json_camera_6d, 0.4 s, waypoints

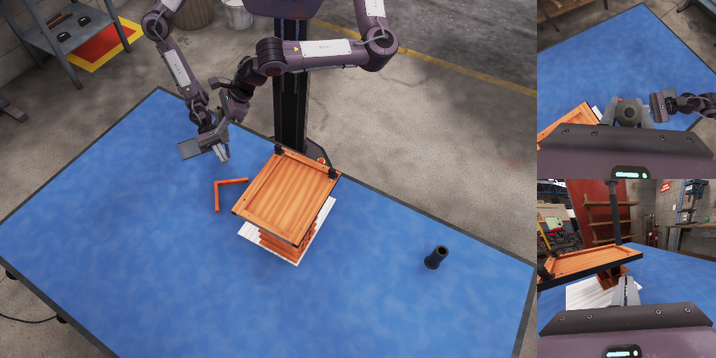R -156 -68 1274, 47 79 -40, -88 41 -24, 2. L -150 -156 1078, -53 60 60, -28 -79 55, 29. Base. Camera 1186, -4 -56 -83
{"right": {"position": [-0.156, -0.068, 1.274], "rotation": [0.023, -0.466, -0.885, -0.883, 0.406, -0.236], "gripper": 0.002}, "left": {"position": [-0.150, -0.156, 1.078], "rotation": [-0.801, -0.120, -0.587, -0.283, -0.787, 0.548], "gripper": 0.029}, "base": [0.000, 0.000, 0.000]}

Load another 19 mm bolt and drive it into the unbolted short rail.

{"right": {"position": [-0.139, -0.047, 1.259], "rotation": [-0.008, -0.510, -0.860, -0.885, 0.404, -0.232], "gripper": 0.004}, "left": {"position": [-0.152, -0.141, 1.097], "rotation": [-0.794, -0.127, -0.595, -0.283, -0.788, 0.546], "gripper": 0.000}, "base": [0.000, 0.000, 0.000]}
